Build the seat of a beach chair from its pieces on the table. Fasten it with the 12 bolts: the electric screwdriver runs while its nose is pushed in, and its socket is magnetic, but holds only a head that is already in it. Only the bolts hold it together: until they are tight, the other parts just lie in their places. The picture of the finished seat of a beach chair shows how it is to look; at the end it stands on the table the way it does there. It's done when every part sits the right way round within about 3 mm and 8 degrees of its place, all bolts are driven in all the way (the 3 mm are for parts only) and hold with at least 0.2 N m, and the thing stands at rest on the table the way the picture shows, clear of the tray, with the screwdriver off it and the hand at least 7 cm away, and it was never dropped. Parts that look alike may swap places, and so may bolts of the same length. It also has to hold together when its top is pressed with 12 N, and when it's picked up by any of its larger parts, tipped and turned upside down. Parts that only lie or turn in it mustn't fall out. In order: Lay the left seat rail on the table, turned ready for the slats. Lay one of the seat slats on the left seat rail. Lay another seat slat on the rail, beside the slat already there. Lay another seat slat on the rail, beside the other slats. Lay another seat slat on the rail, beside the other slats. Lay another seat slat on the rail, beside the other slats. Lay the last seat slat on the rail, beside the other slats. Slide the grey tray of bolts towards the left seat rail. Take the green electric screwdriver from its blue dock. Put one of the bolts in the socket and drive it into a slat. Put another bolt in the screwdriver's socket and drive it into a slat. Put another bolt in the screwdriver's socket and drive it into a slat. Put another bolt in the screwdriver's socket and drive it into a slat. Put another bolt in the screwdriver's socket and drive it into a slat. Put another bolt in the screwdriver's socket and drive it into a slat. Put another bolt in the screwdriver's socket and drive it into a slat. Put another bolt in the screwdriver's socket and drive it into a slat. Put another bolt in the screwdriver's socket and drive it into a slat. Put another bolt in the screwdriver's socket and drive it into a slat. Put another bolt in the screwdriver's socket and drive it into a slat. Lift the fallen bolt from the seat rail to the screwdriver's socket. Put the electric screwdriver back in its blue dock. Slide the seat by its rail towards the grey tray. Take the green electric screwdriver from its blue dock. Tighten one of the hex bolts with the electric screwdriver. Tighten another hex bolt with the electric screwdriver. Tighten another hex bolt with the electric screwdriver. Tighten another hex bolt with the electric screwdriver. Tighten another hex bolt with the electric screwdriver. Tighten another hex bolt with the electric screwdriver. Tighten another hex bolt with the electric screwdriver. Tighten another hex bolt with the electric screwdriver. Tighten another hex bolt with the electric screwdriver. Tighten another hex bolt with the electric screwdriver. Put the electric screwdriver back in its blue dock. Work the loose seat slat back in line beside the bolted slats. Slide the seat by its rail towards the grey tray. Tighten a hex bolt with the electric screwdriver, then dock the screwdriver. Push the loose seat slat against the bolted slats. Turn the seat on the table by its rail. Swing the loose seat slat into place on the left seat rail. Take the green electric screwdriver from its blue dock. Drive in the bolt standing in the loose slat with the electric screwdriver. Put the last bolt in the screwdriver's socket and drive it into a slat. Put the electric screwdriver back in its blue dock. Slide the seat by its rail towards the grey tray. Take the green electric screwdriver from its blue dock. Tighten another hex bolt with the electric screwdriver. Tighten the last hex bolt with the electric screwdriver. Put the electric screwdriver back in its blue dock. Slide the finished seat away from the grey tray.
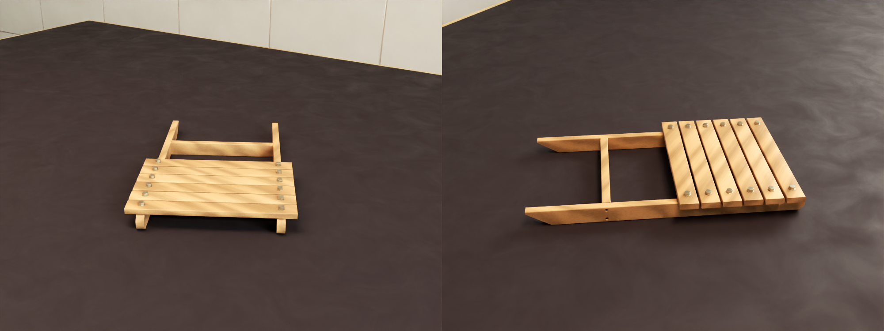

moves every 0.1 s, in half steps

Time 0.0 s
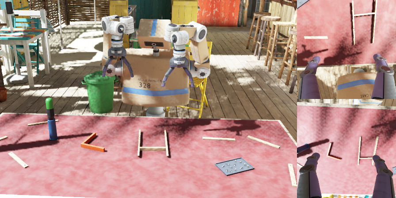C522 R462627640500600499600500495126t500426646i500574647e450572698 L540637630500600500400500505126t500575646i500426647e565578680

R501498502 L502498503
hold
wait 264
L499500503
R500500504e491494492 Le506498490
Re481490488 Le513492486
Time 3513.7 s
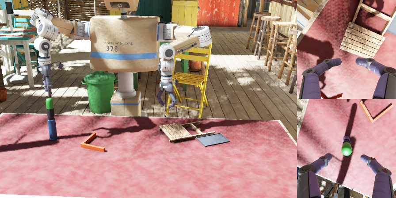C522 R376644622499600499545500411070t500457646i500543647e362561674 L524674646500600500569500428029t500528630i500482631e570581662

L469492506t500496500i500504500
L484496505t500491500i500503500
Lt500494500
Lt500495500
L501496502t500496500
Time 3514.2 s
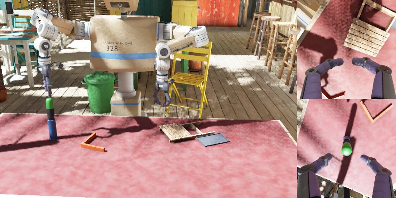C522 R376644622499600499545500411070t500457646i500543647e362561674 L520673647500600500569500428017t500519630i500486631e566581660

Lt500496500
Lt500500499i500501499
Lt500499498i500505497
Lt500497498i500508496
Lt500495498i500508496
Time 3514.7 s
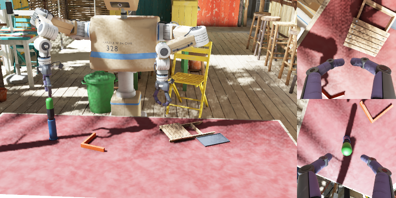C522 R376644623499600499545500411070t500457646i500543647e362561674 L519673647500600500569500428010t500516629i500490628e566581660

R502506503 Lt500499501i500496502
R501524502
R499544503
R499558503
R500566504t500502500i500497500
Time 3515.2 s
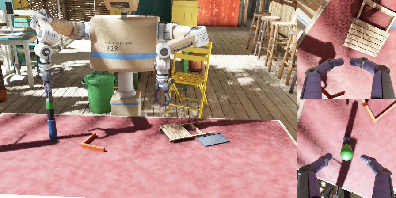C522 R376653622499600500545500411070t500457646i500543647e361567672 L520673647500600500569500428012t500515630i500486630e566581660

R499566503t500506500i500491500
R499564503500500500500t500512499i500483498
R499556503t500520497i500473494
R501546502t500520496i500474493
R501534502t500497501i500507502
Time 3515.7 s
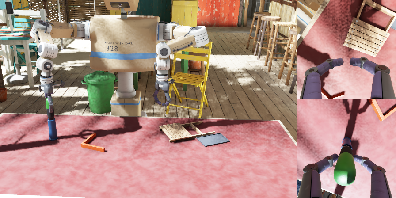C522 R376669622499600500545501411031t500474644i500521643e361576670 L520673647500600500569500428012t500515630i500486630e566581660

R502522503t500491502i500515504
Rt500490503i500518505
R501502502t500496501i500508501
Ri500501500
Rt500501499
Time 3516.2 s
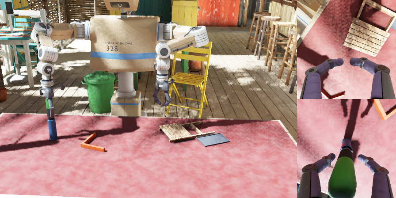C522 R376672622499600500545500411055t500464647i500536647e361579669 L519673647500600500569500428012t500515630i500486630e566581660

Ri500498500
hold
R500500504t500502500i500496500
R500504504t500508499i500488498
R503508505t500514497i500480495
R502508503t500521495i500472491
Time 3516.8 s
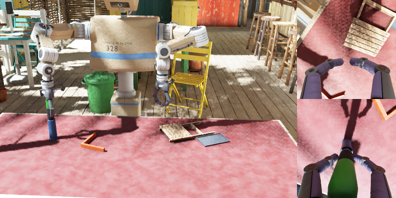C522 R376674622499600500545500411032t500474644i500522644e361579669 L520673647500600500569500428012t500515630i500486630e566581660

R502508503t500498501i500504501
R500508504t500495502i500509503
Rt500494502i500510503
Rt500497501i500506502
Ri500501500
Rt500501500i500499500
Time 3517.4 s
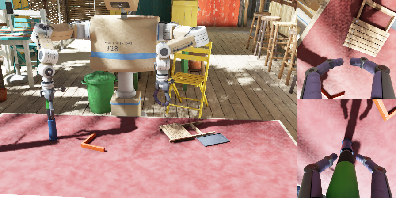C522 R376675623499600500545500411044t500470646i500530647e361580669 L520673647500600500569500428012t500515630i500486630e566581660

hold
hold
hold
hold
R501496502
R499496503
R498496504
hold
R499498503
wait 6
Rt500501500i500498500
R500500504
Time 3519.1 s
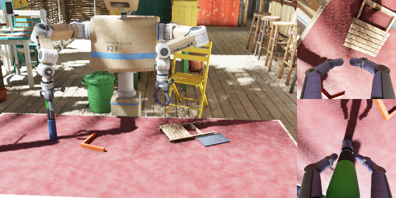C522 R376675623499600500545500411042t500470646i500529647e361580669 L520673647500600500569500428012t500515630i500486630e566581660

R500502504t500503500i500497500
Rt500506500i500494500
hold
Rt500506500i500494500
Rt500503499i500496499
Rt500513495i500480493
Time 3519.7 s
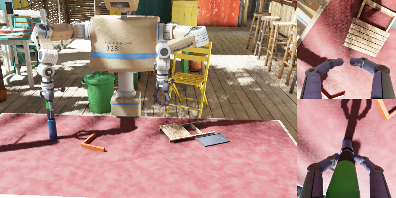C522 R376675623499600500545500411030t500477646i500523647e361581669 L520673647500600500569500428012t500515630i500486630e566581660

Rt500523490i500466484
Rt500528487i500460478
Ri500461479
Ri500460479
Rt500527488
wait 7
R501494502
R501474502e506482499
R501450502
R502424503
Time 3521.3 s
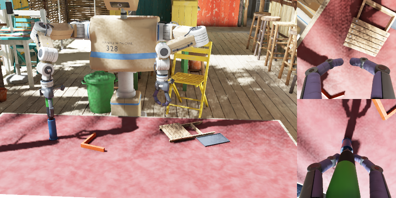C522 R376673622499600500545500411028t500478645i500523647e361577670 L519673647500600500569500428012t500515630i500486630e566581660

R502408503
R502402503
R503404505
R503418505
R502430503
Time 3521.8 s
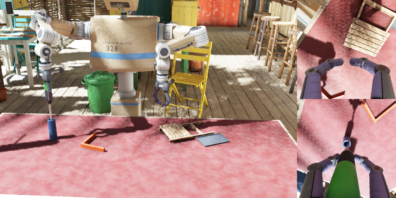C522 R376649623499600499545500411028t500478645i500523647e361565673 L519673647500600500569500428012t500515630i500486630e566581660

R502446503e520468502
R502458503
R501474506
R500488504
hold
